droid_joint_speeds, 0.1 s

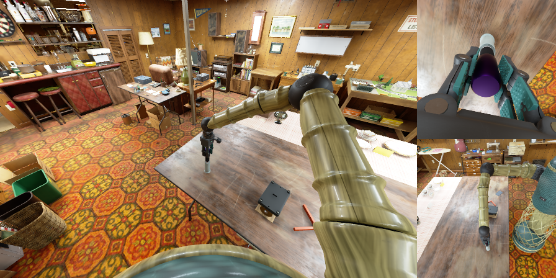R joints 109 18 45 89 113 52 0, 808 -38 959, 2 2 -100, -83 56 0, 33. Torso joints 771. Camera 136 -6 1630, 77 -5 -63, -6 -100 0

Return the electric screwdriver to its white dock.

[-0.03, -0.01, -0.01, -0.01, -0.01, -0.02, 0.00, 1.00, 0.000]
